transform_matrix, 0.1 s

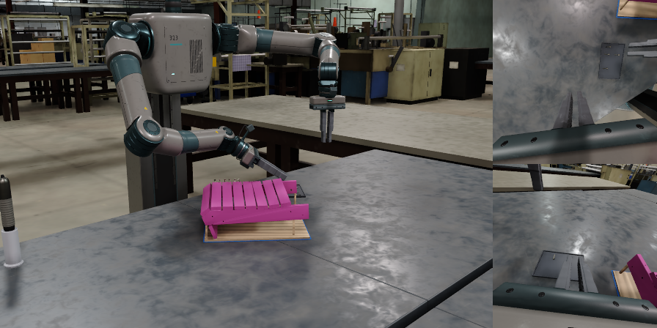R 491 151 75, 54 64 -55, 76 -65 -1, 15. L 505 379 181, 0 -1 -100, -48 -88 0, 12. Base. Camera 1766 -1172 582, -72 65 -24, 67 74 -1
right matrix: 0.361 0.760 0.540 0.491 0.414 -0.650 0.637 0.151 0.835 -0.007 -0.550 0.075; gripper: 0.015
left matrix: 0.879 -0.477 -0.001 0.505 -0.477 -0.879 -0.005 0.379 0.002 0.005 -1.000 0.181; gripper: 0.012
base: 0.000 0.000 0.000

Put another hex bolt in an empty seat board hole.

right matrix: 0.330 0.761 0.559 0.489 0.386 -0.649 0.656 0.159 0.862 0.000 -0.508 0.039
left matrix: 0.879 -0.477 -0.001 0.505 -0.477 -0.879 -0.004 0.379 0.001 0.004 -1.000 0.180
